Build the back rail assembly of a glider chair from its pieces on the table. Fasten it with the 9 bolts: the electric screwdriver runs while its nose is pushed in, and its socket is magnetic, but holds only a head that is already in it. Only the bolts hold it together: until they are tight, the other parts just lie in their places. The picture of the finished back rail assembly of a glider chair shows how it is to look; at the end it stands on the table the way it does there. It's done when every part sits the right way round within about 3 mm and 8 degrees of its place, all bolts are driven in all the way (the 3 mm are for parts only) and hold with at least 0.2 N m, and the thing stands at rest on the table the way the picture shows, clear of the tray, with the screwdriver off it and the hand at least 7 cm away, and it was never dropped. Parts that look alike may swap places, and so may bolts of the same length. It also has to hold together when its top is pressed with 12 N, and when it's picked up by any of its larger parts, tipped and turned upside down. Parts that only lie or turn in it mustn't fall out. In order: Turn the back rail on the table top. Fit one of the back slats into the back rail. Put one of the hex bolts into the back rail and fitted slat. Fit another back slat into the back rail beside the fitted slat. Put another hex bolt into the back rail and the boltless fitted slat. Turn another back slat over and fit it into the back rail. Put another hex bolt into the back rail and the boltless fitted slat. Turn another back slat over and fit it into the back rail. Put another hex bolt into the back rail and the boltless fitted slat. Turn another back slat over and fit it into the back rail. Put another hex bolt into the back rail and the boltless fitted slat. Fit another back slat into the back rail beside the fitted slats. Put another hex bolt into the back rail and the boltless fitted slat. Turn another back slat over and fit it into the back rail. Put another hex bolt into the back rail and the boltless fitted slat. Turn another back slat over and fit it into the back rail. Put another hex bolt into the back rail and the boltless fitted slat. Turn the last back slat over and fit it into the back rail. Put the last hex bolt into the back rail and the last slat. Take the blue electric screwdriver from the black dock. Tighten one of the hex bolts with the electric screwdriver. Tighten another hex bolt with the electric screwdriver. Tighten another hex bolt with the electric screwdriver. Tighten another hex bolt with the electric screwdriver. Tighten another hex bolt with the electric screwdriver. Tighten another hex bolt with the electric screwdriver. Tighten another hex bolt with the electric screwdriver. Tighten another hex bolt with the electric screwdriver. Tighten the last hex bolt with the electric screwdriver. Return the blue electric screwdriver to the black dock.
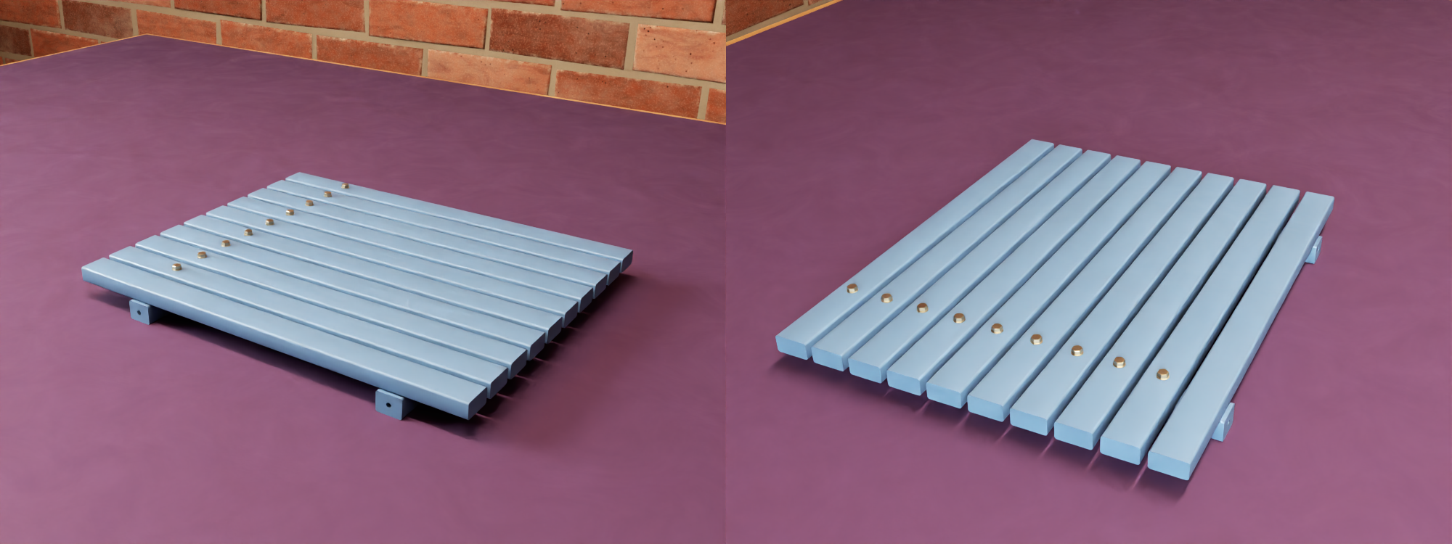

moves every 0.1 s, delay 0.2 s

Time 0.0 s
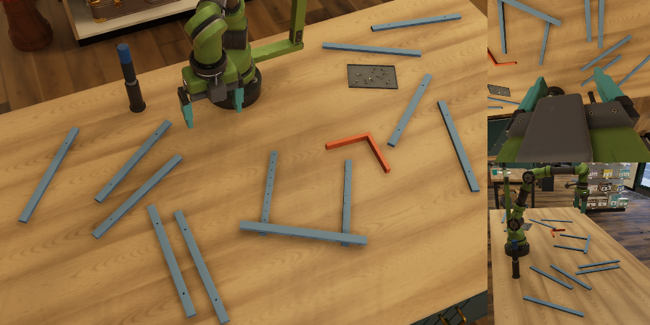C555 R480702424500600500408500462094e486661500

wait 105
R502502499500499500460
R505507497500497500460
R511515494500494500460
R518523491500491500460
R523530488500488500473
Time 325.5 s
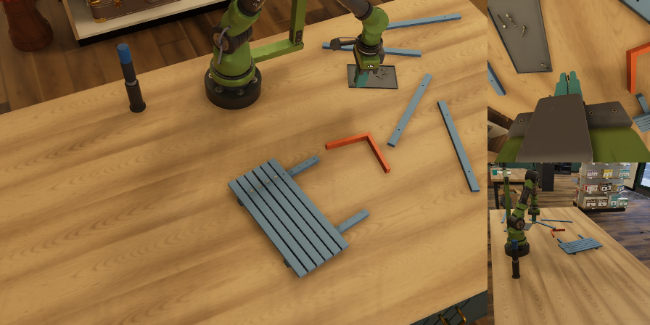C555 R577773510500600501521501402006e517665503

R484507481500466501500
R485511483500469501500
R488515486500474500500
R493519491500482500500e504508483
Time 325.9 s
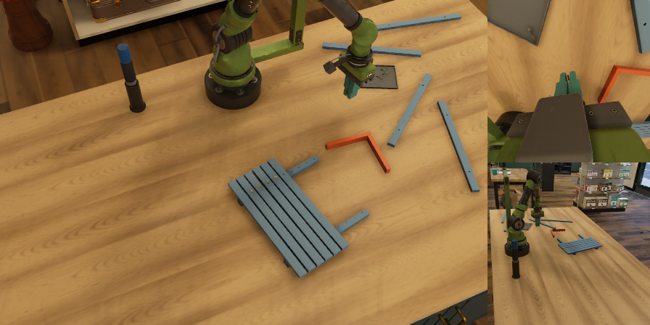C555 R570775502500600500567500426006e513665498

R497523495500492500500
R498523498500497500500
R499518500
R500511500
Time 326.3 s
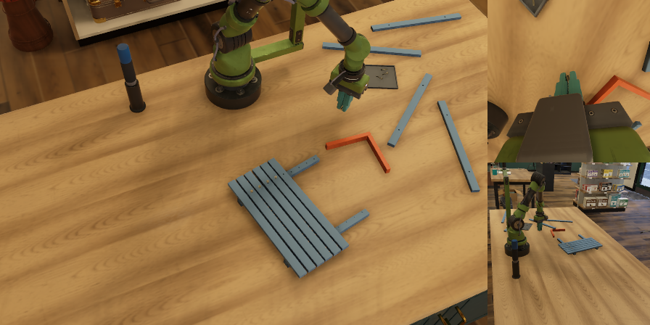C555 R567784498500600500582500443006e516670492

R500505500
R500501500500500500503
hold
hold
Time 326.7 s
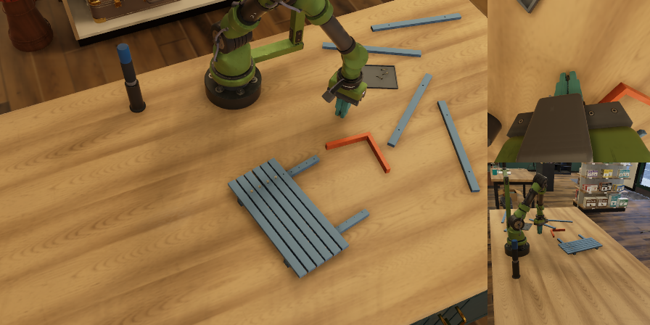C555 R567789498500600500582500443006e518671491

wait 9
R500500500500500500505
R500499499
R500497499501500499500
R500494500503500497500
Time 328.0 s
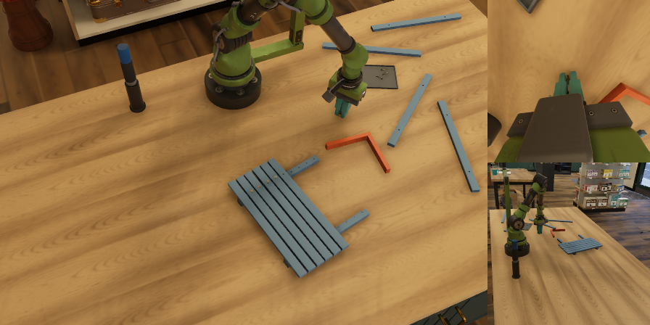C555 R567789498500600500582500443009e518671491

R500493500507499495497
R500492500513497492500
R500491500518496489500
R500491500521496487500
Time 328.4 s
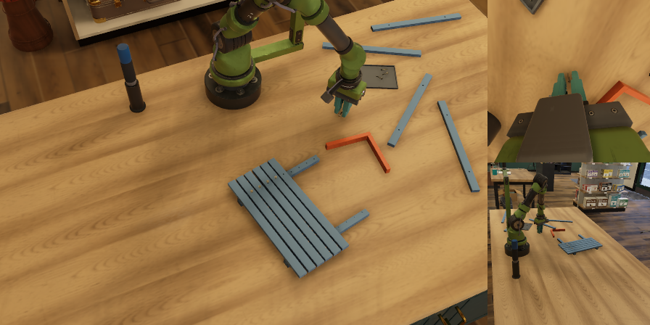C555 R567786498506599509583500444014e511671486

R499491500523496486500
R500492500521496487500
R500493500518496489500
R500495500513497493500
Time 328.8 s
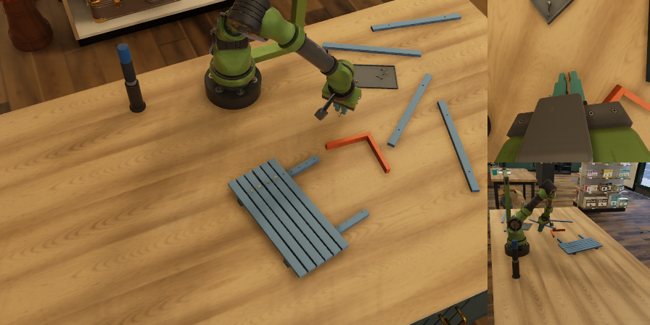C555 R567782498523589540586500450011e493682466

R500497500508499496500
hold
hold
R500500500
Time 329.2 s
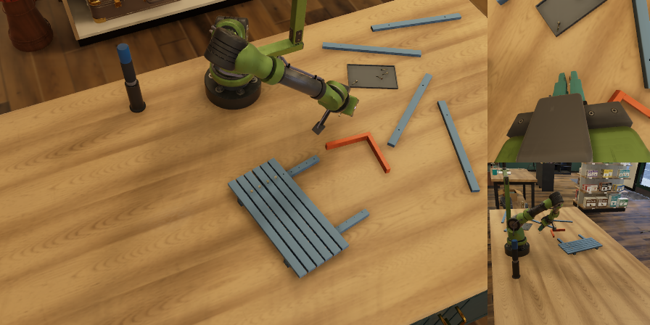C555 R567780498530578555588500453011e486691460

hold
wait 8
R500501500500499499500
R499507500500498500500
R498513500500497500500
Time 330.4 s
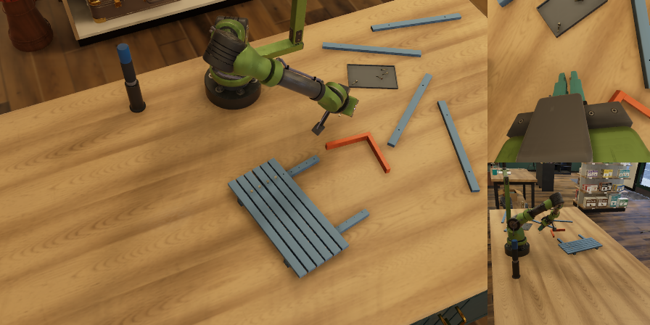C555 R567780498530578555588500453011e486691459

R498514501500496500500
R500512501
R500508499500499500500
R500504499
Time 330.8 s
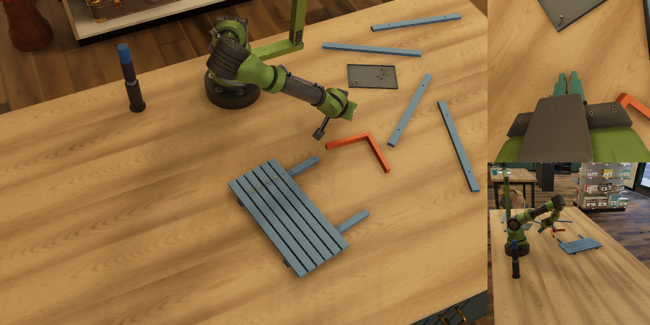C555 R566786499527578557590500457011e488695457

hold
R500501500500500500496
hold
hold
hold
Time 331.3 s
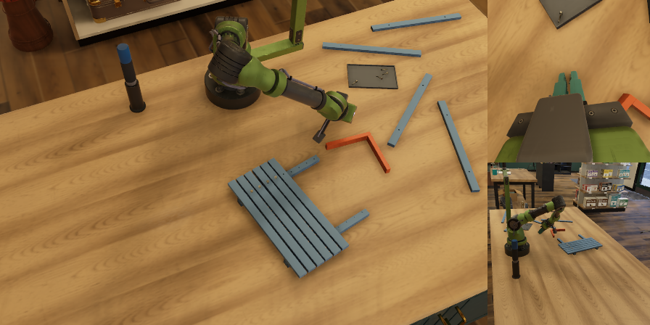C555 R566786498527577557591500458011e489696457

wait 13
R500499500
R500496501
R499491501
R498484498498501501500
